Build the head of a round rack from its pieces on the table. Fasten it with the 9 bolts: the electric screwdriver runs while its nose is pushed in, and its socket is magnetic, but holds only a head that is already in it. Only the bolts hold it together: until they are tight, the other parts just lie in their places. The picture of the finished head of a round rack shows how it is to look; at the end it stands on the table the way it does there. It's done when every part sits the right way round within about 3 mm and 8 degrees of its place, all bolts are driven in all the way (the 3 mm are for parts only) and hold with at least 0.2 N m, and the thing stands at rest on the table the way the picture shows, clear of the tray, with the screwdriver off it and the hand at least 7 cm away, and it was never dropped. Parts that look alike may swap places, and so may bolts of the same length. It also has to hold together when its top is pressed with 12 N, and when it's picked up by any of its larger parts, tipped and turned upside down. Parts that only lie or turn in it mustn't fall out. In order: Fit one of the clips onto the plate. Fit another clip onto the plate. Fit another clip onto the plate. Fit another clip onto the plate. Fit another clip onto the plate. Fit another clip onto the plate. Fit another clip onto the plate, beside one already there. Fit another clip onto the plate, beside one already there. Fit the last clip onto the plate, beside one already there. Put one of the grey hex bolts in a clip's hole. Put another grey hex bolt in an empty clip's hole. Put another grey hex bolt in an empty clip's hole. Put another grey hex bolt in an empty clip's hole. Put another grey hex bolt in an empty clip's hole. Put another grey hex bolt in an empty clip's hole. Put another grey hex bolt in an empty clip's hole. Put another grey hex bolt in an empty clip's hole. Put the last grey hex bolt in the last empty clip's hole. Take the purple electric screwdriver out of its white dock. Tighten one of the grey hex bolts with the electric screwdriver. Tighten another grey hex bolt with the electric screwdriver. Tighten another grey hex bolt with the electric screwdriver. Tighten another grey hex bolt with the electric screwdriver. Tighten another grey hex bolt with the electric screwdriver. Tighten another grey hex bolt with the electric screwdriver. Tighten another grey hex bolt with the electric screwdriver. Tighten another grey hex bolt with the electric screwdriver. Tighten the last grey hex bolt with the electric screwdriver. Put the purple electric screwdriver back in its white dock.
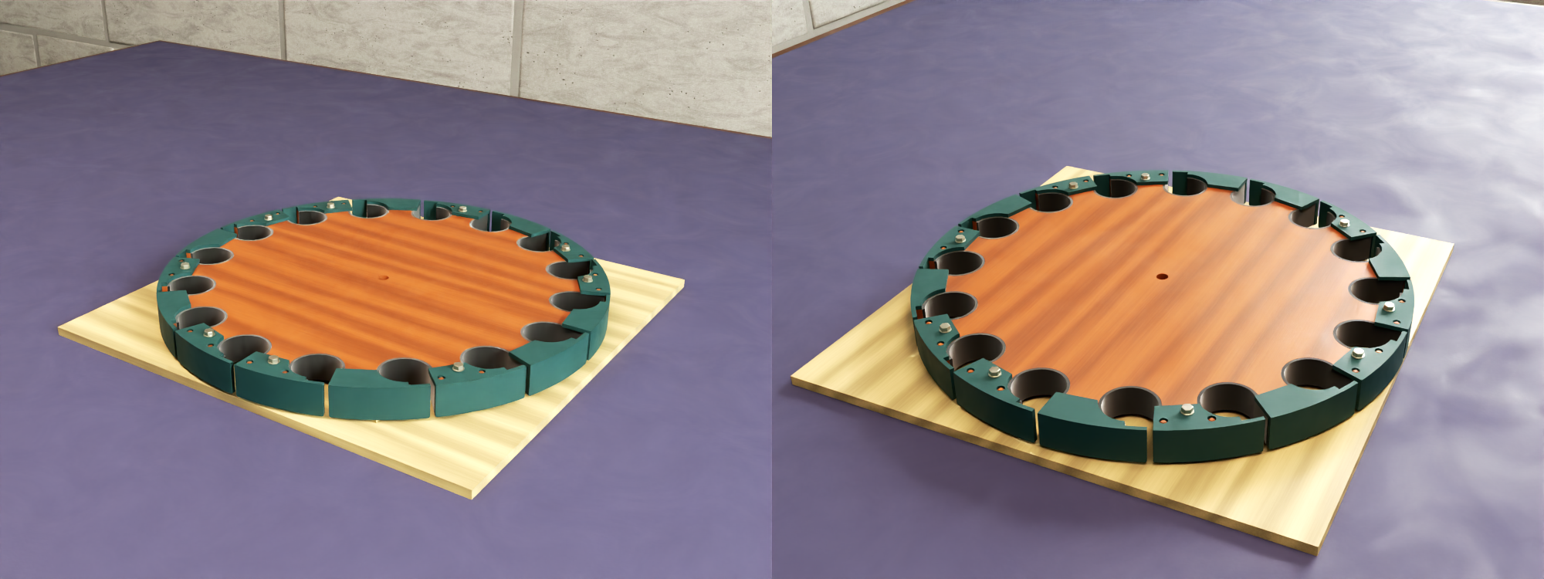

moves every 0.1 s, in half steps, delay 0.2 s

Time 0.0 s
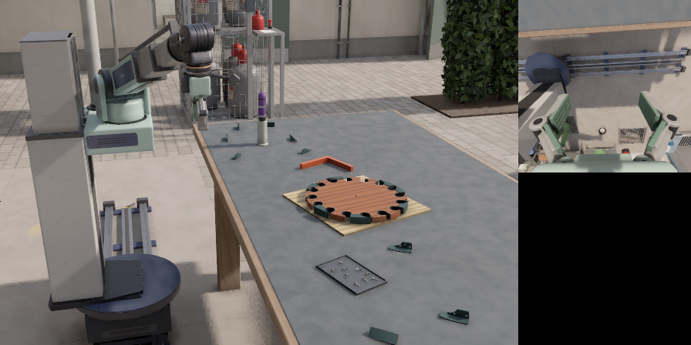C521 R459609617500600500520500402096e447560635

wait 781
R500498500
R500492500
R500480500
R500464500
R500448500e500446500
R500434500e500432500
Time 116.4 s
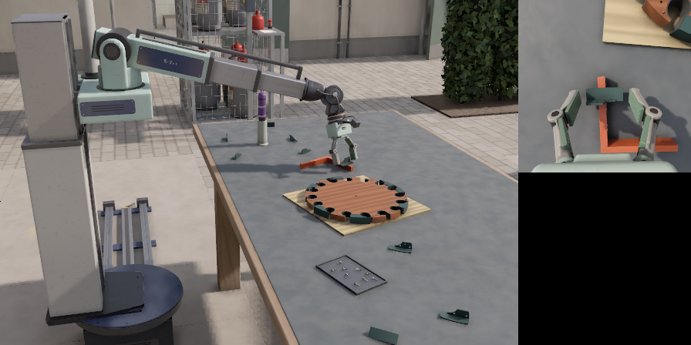C521 R575673719524591466419500442072e536615737

R495502503465500474500
R497502504465500474500
R499502503467500477500
R500502504471500480500
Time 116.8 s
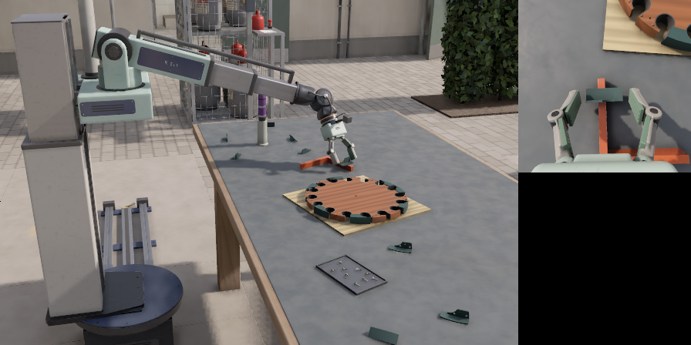C521 R574673720536578449419500442072e529621746

R499502503477500483500
R498502501484500488500
R498500501
R498500501495500496481
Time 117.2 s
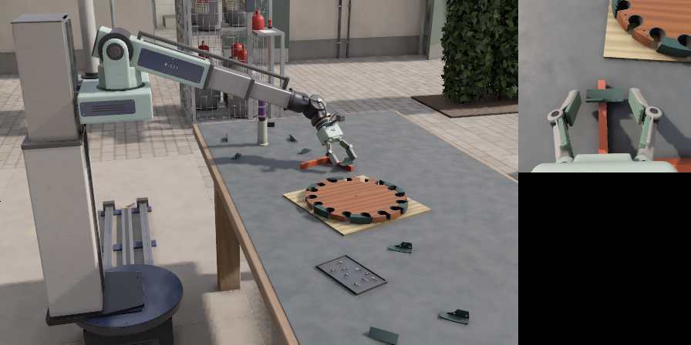C521 R574673720544566439419500442072e525627751

hold
hold
hold
hold
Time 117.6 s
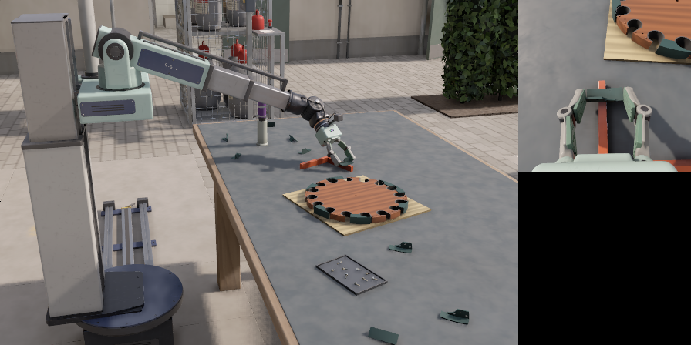C521 R574673720545564438419501442056e524628752

R502500499501500502495
hold
hold
hold
hold
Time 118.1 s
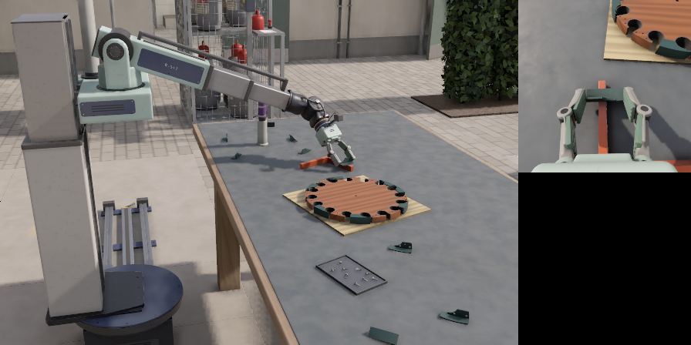C521 R574673720545564438419500442056e525628752

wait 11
R497484499499498503500
R494464501499496510500
R484456500497490527500
R472462499495482546500
R461472496493474563500
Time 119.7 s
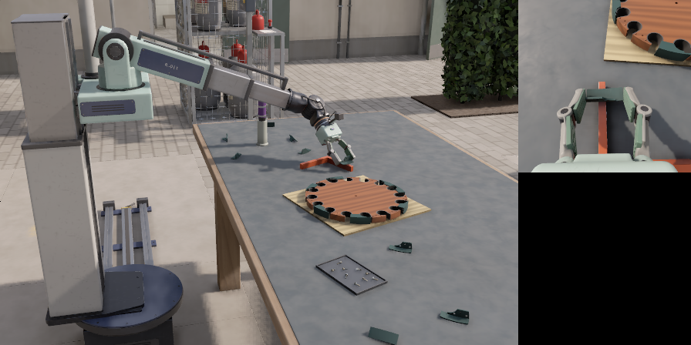C521 R573670720543565438419498441056e525624752

R454480495496470571500
R448482497497466574500
R444486499500464575500
R444492501503462576500
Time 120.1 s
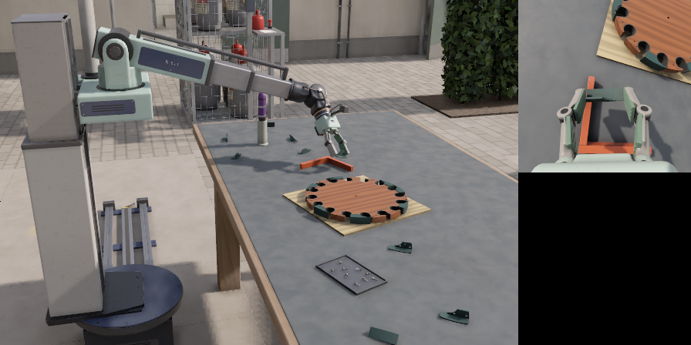C521 R567665720528576441434470431056e527615750

R444498501507462576500
R445500500509460575500
R446502498513460573500
R444506499517458573500
